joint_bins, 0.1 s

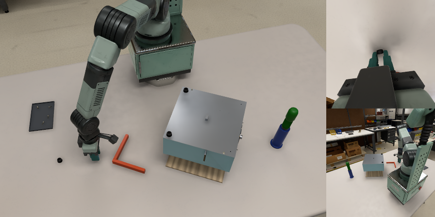R joints 31 63 -15 94 29 27 41, 386 -364 21, 0 -1 -100, -97 25 0, 19. Camera 1046 -285 1085, -60 17 -78, 27 96 0

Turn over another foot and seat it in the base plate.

127 128 128 128 128 128 129 45
